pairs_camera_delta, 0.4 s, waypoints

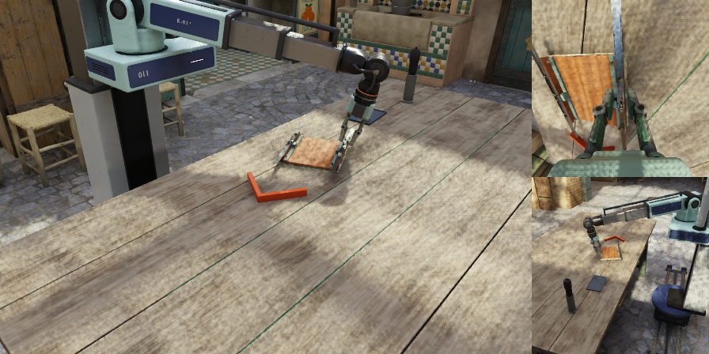R 248 -119 1318, -25 79 56, 90 40 -17, 22. Base. Camera 610, 0 -87 -50

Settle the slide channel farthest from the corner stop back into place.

position x=-2 y=+9 z=+6 | base forward=+0 left=+0 turn_left=+0.0
